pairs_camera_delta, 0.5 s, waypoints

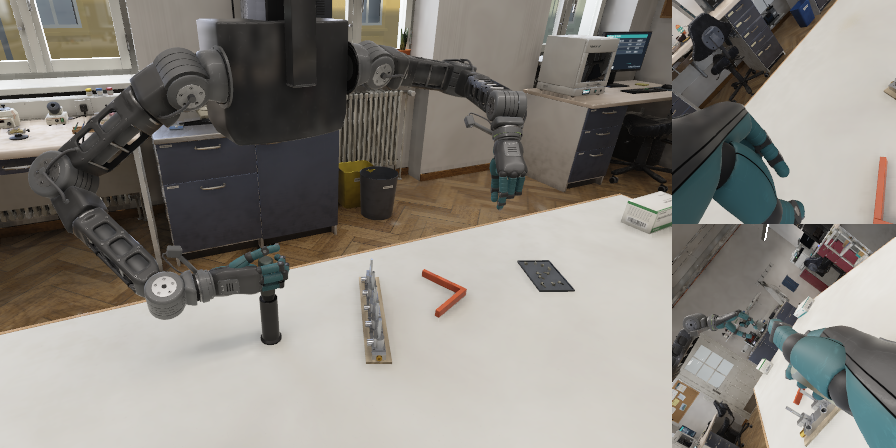R -147 64 931, 43 -43 80, 90 22 -37, 0, tips 64 95 80, 23 80 105, 5 84 111, -13 78 106. L 378 -55 1004, -1 89 47, 3 -46 89, 15, tips 15 -26 124, 15 -68 125, 6 -43 74, -10 -41 66. Base. Camera 685, 1 -89 -46

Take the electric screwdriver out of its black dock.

R: position x=-2 y=+0 z=+1 rotation rx=+0.1 ry=+0.0 rz=+0.0 thumb thumb_x=+0 thumb_y=+0 thumb_z=+0 index index_x=+0 index_y=-13 index_z=-7 middle middle_x=+0 middle_y=-14 middle_z=-8 ring ring_x=+1 ring_y=-14 ring_z=-8 | L: position x=+0 y=+0 z=+0 grip=+1 thumb thumb_x=+0 thumb_y=+1 thumb_z=+0 index index_x=+0 index_y=+0 index_z=+0 middle middle_x=+0 middle_y=+0 middle_z=+0 ring ring_x=+0 ring_y=+0 ring_z=+0
